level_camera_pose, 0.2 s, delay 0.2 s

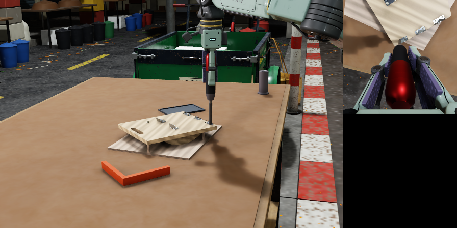R 113 295 1393, 0 100 -1, -3 1 100, 29. Base. Camera 483, -1 28 96, 100 2 0
R528574598500600499497501600029 B500500500

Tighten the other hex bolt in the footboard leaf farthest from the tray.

R528575598500600499497501600015
